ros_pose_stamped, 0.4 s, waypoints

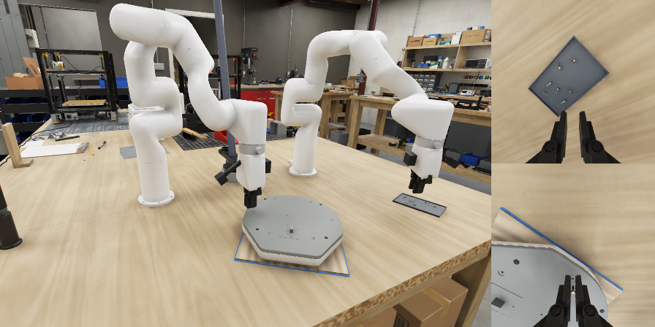R 355 -95 90, 0 0 -100, -100 0 0, 6. L 497 467 92, -8 12 -99, 87 -48 -13, 17. Camera 978 -419 456, -84 41 -34, 43 90 2
right_pose: {position: {x: 0.3549, y: -0.0953, z: 0.0897}, orientation: {x: 0.706, y: -0.708, z: -0.001, w: 0.002}}
right_gripper: {position: 0.0060}
left_pose: {position: {x: 0.4966, y: 0.4669, z: 0.0919}, orientation: {x: -0.860, y: -0.504, z: 0.005, w: 0.072}}
left_gripper: {position: 0.0170}

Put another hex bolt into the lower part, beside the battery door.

right_pose: {position: {x: 0.3548, y: -0.0954, z: 0.0897}, orientation: {x: 0.706, y: -0.708, z: -0.001, w: 0.002}}
right_gripper: {position: 0.0036}
left_pose: {position: {x: 0.5066, y: 0.4996, z: 0.0913}, orientation: {x: -0.730, y: -0.672, z: -0.016, w: 0.122}}
